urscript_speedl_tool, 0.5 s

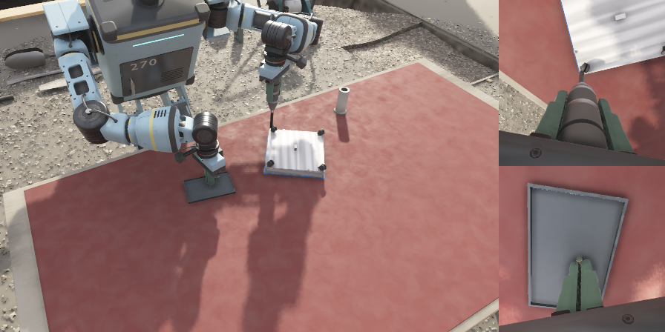R -118 894 855, 0 100 0, -63 0 78, 2. L 83 734 1093, 0 100 -1, -54 0 -84, 36. Base. Camera 909, 0 70 72, 100 -1 0

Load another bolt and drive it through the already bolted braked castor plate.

speedl(in_tool([-0.003, 0.002, -0.043, 0.01, -0.01, -0.05]), a=5) # right
rq_move(255) # right
speedl(in_tool([0.000, 0.000, 0.000, 0.00, 0.00, 0.00]), a=5) # left
rq_move(253) # left
set_base([0.000, 0.000, 0.000])
